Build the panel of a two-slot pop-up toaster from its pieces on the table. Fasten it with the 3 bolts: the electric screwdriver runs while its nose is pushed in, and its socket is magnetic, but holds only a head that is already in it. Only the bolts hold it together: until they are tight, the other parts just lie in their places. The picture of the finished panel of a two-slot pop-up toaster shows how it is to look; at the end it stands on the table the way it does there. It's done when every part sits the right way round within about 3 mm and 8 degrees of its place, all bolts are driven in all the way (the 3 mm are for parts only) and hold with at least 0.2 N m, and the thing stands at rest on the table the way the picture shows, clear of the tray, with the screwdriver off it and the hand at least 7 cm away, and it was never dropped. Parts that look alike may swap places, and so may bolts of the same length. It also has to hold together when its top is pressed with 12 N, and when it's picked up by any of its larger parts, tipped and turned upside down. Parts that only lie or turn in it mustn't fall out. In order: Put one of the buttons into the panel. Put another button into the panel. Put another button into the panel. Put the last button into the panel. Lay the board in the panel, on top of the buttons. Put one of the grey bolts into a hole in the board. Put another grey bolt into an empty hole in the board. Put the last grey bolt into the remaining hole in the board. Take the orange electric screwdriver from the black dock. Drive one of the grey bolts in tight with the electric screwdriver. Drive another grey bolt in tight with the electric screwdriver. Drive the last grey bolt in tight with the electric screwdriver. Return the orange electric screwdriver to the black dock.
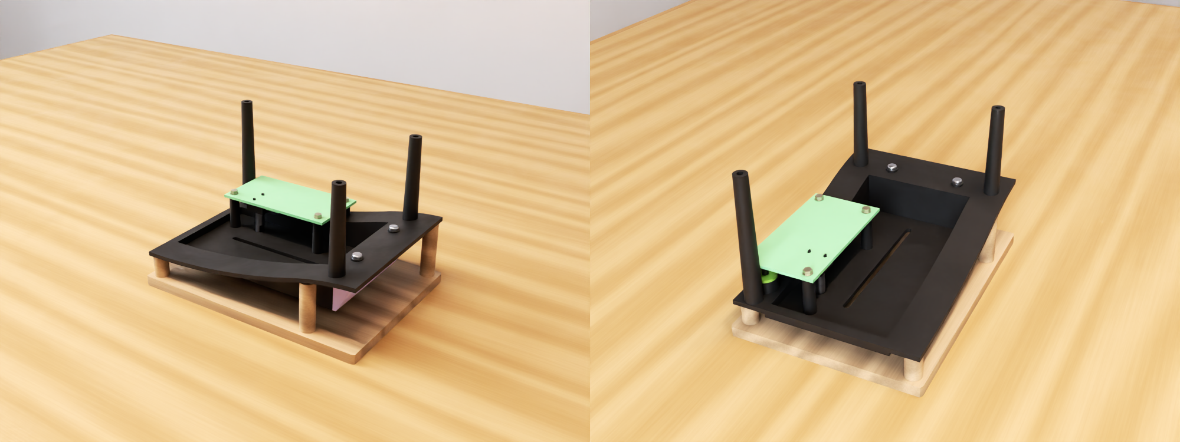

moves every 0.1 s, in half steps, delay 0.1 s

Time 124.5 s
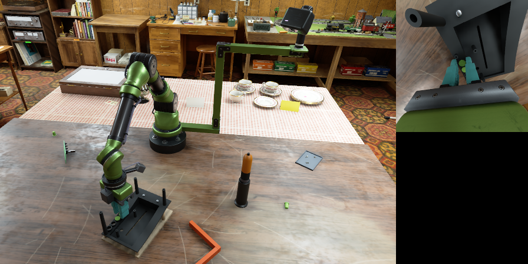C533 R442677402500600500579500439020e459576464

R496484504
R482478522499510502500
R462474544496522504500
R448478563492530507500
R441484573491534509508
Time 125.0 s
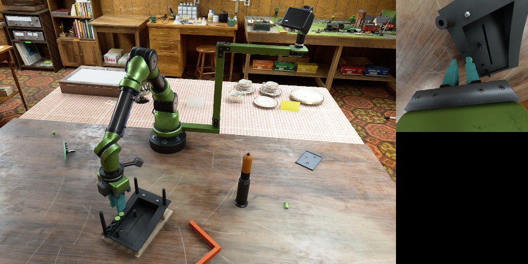C533 R438673407499600499575500433020e460572469

R441488576493536510500
R440490575495536511500
R438490574495536511500
R435490575495538511500
R435492575495536511500
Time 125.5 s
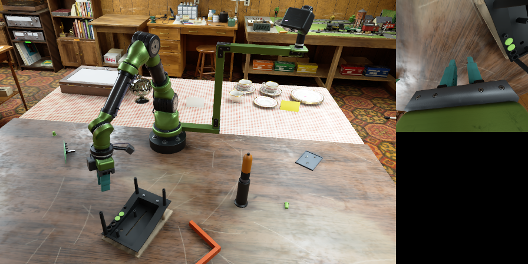C533 R422670427488599494549500413028e460564482

R434492577496536512500
R434494577498536513500
R437494576499536511500
R436494577499536511500
R433494578500536513500
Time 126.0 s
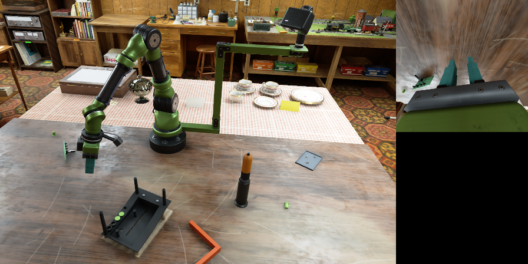C533 R404668447476597496517500401028e460561490

R436498577500536513500
R440500577501538512500
R441500580503538513500
R439498581504536513500
R438500578505536512500
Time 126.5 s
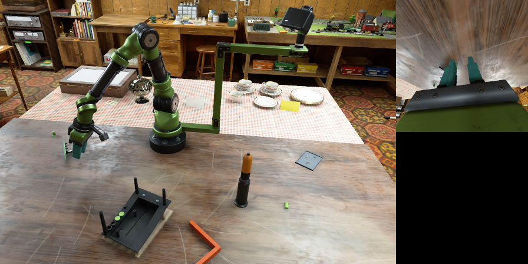C533 R387667468466594506482500402028e458561491

R439502577505536512500
R437504576505536512500
R433504578505536512500e459522475
R435504579505536512500
R436504577508536511500
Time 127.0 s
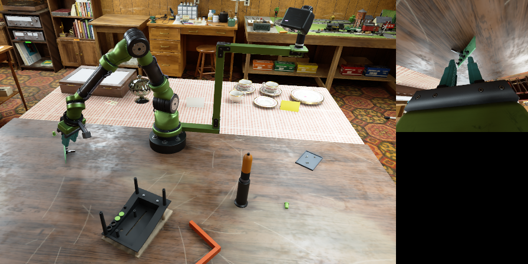C533 R370668489461589523450500413028e450565484

R433504574508536511500
R434504572509536509500
R434506572509536509500
R435510575509536509500
R437514576510536507500
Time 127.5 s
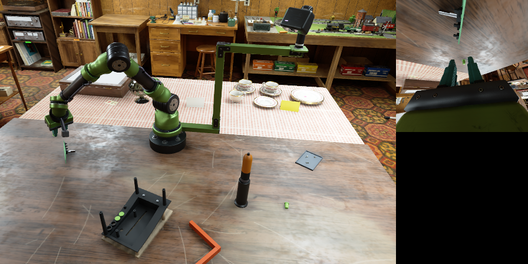C533 R352669509464583542424500435028e435576477

R438518574510534507500
R446532562511528505500
R457546550509524505500
R475540528
R490526511501504503500
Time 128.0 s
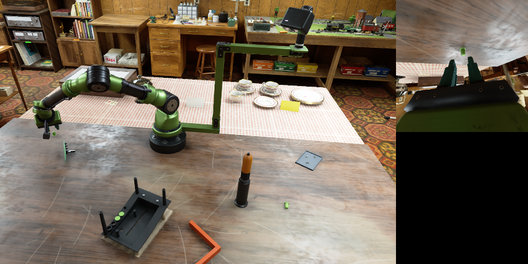C533 R337677526475577558408501460028e417595475

hold
R501504498
hold
hold
hold
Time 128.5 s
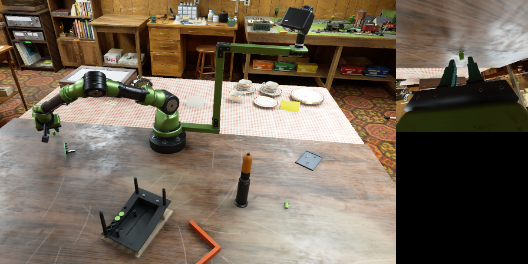C533 R335680527475577559408500462028e415598475

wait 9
R497504501
R497506501
R499510502
R499512502
R499514502
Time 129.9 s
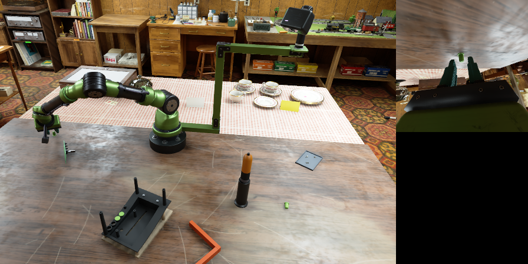C533 R335682528475577559408500462028e414599475

R500512500
R502512501
R502512501
R502510501
R500506500
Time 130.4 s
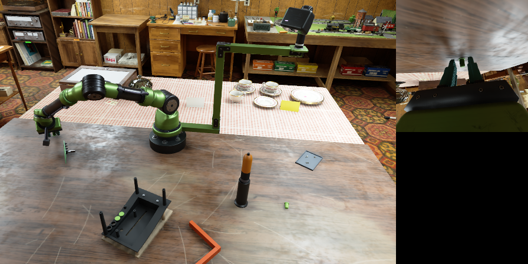C533 R335685528475577559408500462028e413601475

hold
hold
R500500500498500499497
R500500500498500499496
R500500500500500500508
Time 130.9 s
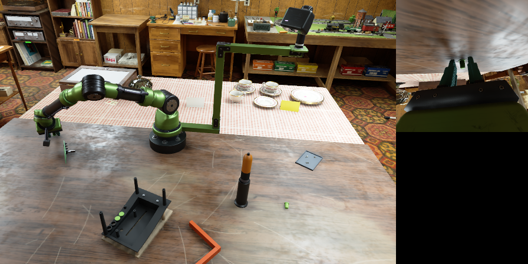C533 R335685528476577559408500462028e413601475

hold
hold
hold
hold
hold
R500500500500500500497
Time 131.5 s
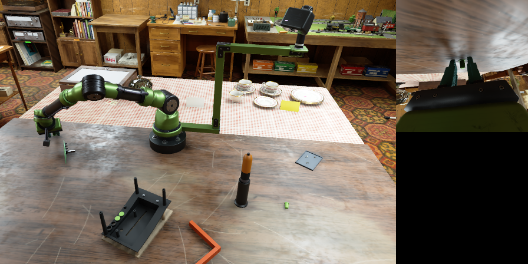C533 R335685528476577559408500462026e413601475

hold
hold
R500500500500500500497
hold
R500500500500500500497
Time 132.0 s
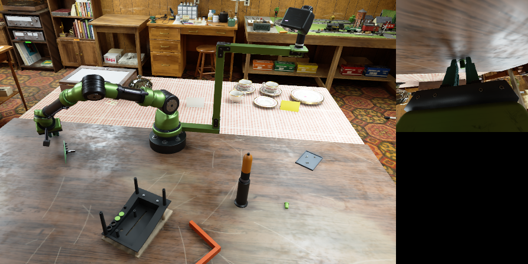C533 R335685528476577559408500462020e413601475

hold
R500498500500500500497
hold
R500500500500500500497
hold
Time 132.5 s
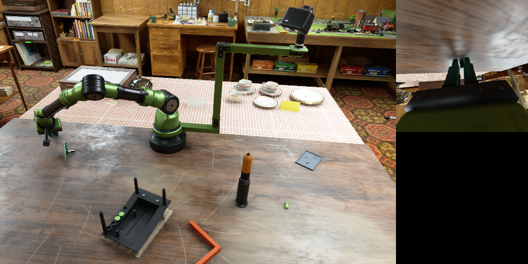C533 R335685528476577559408500462011e413601475

R500500500500500500497
hold
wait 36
R500494500
R503486499
R511464488495500497500
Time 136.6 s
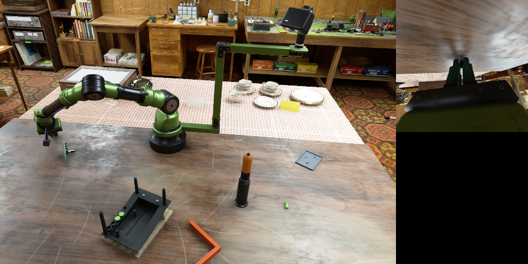C533 R335685528476577559408500462011e413600475

R523444473485502495500
R536444455476502490500
R549460444469504486500
R556470439464504486500
R558476440463504485500
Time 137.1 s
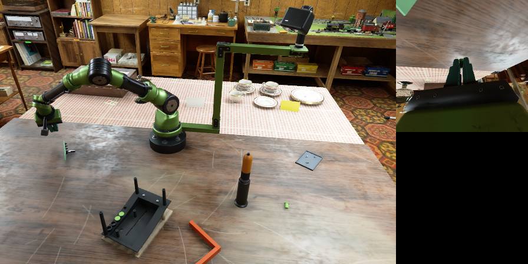C533 R343673519482587546407500463011e420586480

R558480440463504485500
R558484440463506485500
R559488440464506486500
R561490441464504486500
R561494441463504485500
